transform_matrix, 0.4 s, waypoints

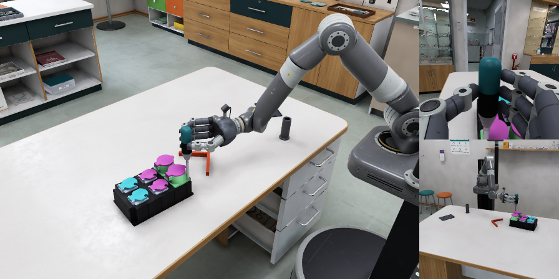R 564 525 237, 30 95 0, 95 -30 0, 29, tips 0 -27 175, 30 25 178, 0 25 178, -30 25 178. Base. Camera -129 1197 915, 55 -61 -57, -74 -67 1
matrix: 0.002 0.953 0.304 0.564 0.001 -0.304 0.953 0.525 1.000 -0.001 -0.002 0.237; gripper: 0.029; thumb: 0.000 -0.027 0.175; index: 0.030 0.025 0.178; middle: 0.000 0.025 0.178; ring: -0.030 0.025 0.178
base: 0.000 0.000 0.000

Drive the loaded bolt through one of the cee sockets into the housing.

matrix: 0.000 0.953 0.304 0.564 0.000 -0.304 0.953 0.523 1.000 0.000 0.000 0.236; gripper: 0.015; thumb: 0.000 -0.004 0.165; index: 0.030 0.011 0.173; middle: 0.000 0.011 0.173; ring: -0.030 0.011 0.173
